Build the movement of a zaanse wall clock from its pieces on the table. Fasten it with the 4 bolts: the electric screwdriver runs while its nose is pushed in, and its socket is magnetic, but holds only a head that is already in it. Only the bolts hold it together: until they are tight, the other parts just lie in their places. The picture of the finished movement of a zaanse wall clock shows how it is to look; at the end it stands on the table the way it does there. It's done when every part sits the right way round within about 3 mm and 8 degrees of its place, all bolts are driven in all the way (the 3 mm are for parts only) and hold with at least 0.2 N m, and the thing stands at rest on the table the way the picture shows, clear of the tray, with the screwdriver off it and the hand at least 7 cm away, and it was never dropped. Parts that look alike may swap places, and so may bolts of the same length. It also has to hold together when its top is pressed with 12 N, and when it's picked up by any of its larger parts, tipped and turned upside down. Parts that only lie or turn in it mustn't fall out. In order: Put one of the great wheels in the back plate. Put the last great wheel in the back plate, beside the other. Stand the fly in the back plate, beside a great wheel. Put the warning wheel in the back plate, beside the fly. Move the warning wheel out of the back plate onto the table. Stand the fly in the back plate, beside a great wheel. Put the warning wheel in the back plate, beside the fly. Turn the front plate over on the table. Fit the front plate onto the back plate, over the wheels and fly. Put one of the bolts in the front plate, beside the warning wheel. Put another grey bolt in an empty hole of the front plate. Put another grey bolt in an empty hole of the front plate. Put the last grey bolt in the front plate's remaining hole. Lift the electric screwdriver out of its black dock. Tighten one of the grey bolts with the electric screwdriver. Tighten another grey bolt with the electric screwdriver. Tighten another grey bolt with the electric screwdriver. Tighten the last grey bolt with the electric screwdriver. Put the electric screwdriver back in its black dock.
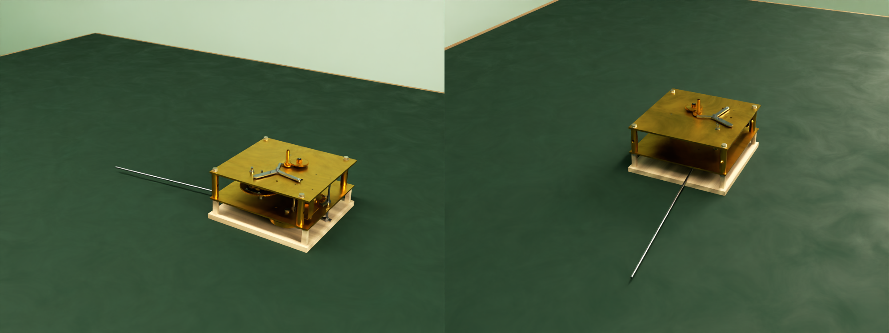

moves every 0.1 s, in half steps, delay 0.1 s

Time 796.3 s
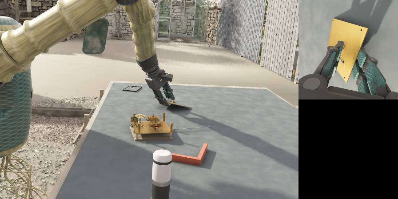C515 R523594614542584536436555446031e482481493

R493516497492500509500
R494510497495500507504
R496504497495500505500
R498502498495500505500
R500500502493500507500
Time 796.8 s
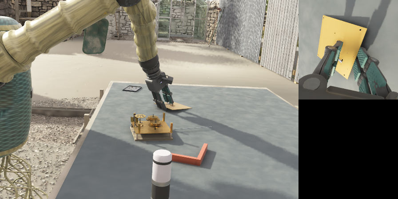C515 R521598613536588531433547443036e482482495

R500502502492500509500
R500502500492500511500
R500500498492500509505
R496500497495500507500
R493498497
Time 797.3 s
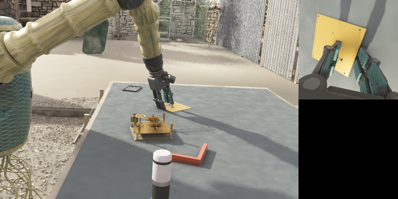C515 R521598612528593524429537440041e484484497

R493492495498500502500
R493482495498500500497
R494466497500500500500
R498452500e492488480
R502454500
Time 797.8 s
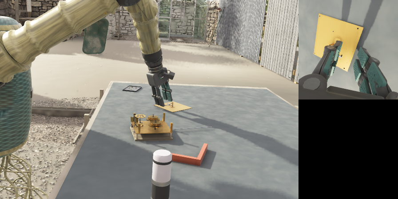C515 R520592611527593523429536439037e482481495

R504462503
R504476503
hold
hold
hold
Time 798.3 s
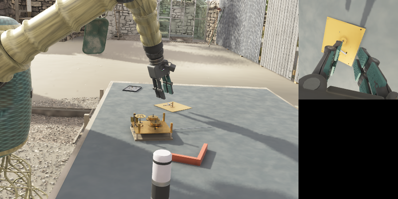C515 R520586612527593523429536439037e481479493

hold
hold
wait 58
R504500501499504504500
R510504502496512509503
R518508503495522517500
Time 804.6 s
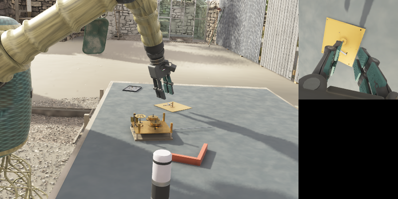C515 R521586612526594522427534441037e481480493

R523508507492530523495
R529510506486536528500e520532543
R531512506484540528495
R529514506485536524500
R524512505488528518500
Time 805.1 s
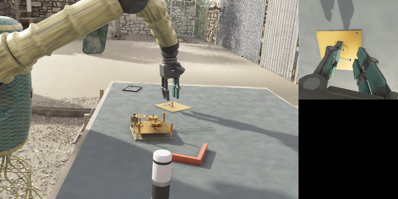C515 R528589613507600506406509466034e485486503

R514510503492520511500
R508506500495512505500
R502502500
hold
hold
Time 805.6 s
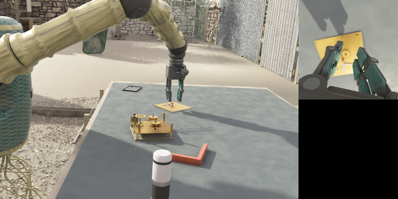C515 R531591613500600500402500478034e487490510

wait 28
R500502500
R500508500
R502518500500500502503e508516500
R502526500
R502530500500500502496
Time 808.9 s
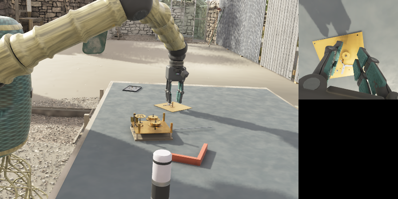C515 R532593613499600500402499478037e488492510

R500526502
R500522502
R500516500
hold
hold
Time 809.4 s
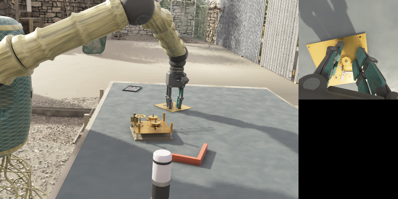C515 R532600613498600500402498478031e489495511

hold
R500500500
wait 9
R500502500
hold
R498502500
R498502500
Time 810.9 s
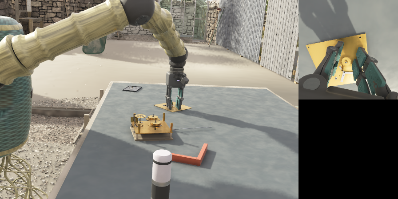C515 R532600613499600500402499478031e489495511

R500502500
R500504500
R500500500
hold
hold
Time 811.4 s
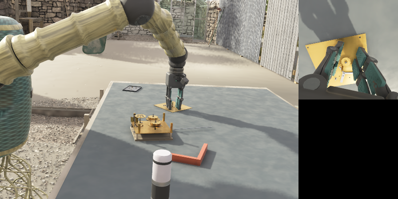C515 R532600613499600500402499478031e489495511

hold
hold
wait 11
R498502500
hold
hold
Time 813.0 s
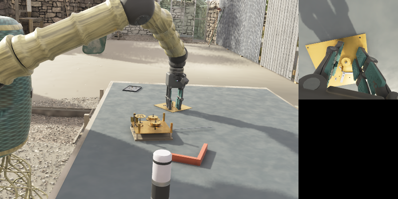C515 R532600613499600500402499478032e489495511

R500502500
R500502500500500502500
hold
hold
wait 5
R500502500500500500479
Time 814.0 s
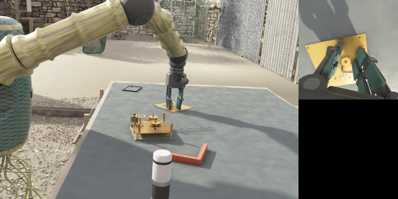C515 R532600613498600500402498478031e489495511

hold
hold
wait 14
R498498500
R498492500
R498480502
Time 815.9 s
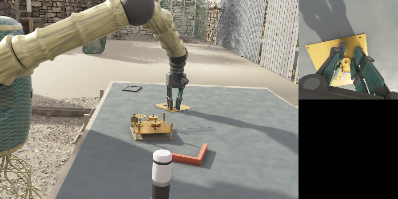C515 R532600613498600500402498478021e489495511

R500466502
R500456500
R500458498
R500466500
R500476500
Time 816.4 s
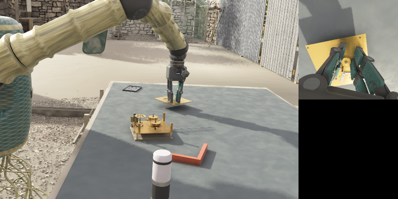C515 R532590613498600500402498478021e487490510

R500488500
hold
hold
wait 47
R498496498
R494494487500502500500e501498484
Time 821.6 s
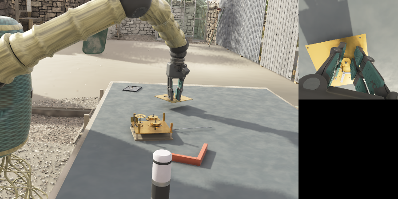C515 R532589613498600500402498478021e487490510

R489490471500506500500
R481484451500508500500
R476478434500512500500
R471474419500514500500e479466421
R468472410500516500500
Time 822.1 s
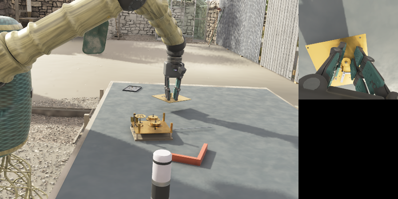C515 R527586601499600500401499486021e484485500

R467472406500516500500
R465472408500516500500e466468410
R465476408500516502500
R468482404500516502500
R465488406500516502500e462482413
